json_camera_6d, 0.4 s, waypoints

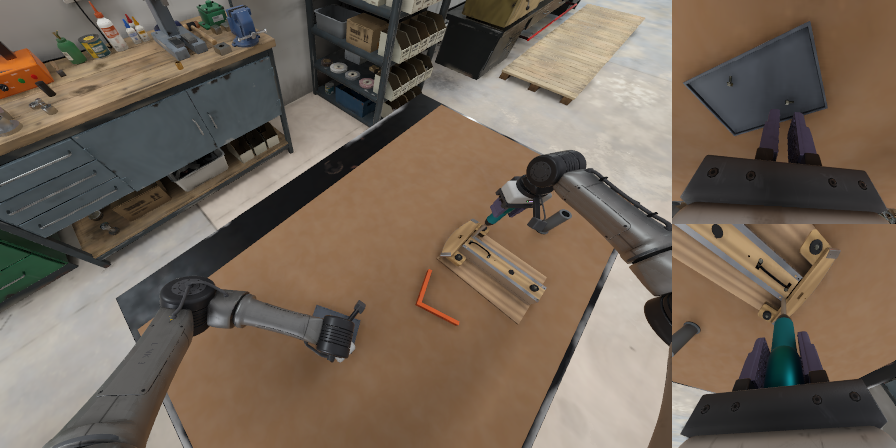R 486 -41 654, 0 47 88, -100 1 0, 34. L -1 333 644, 0 50 87, 63 68 -39, 14. Base. Head 0 60. Camera 767, 0 -50 -87
{"right": {"position": [0.486, -0.041, 0.654], "rotation": [0.007, 0.881, -0.473, -1.000, 0.006, -0.004], "gripper": 0.034}, "left": {"position": [-0.001, 0.333, 0.644], "rotation": [0.779, -0.541, 0.315, 0.627, 0.676, -0.388], "gripper": 0.014}, "base": [0.000, 0.000, 0.000], "head": [0.001, 1.046]}

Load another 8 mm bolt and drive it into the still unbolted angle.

{"right": {"position": [0.486, -0.038, 0.657], "rotation": [0.007, 0.881, -0.473, -1.000, 0.007, -0.001], "gripper": 0.000}, "left": {"position": [-0.001, 0.334, 0.644], "rotation": [0.779, -0.541, 0.316, 0.626, 0.676, -0.388], "gripper": 0.014}, "base": [0.000, 0.000, 0.000], "head": [0.002, 1.046]}
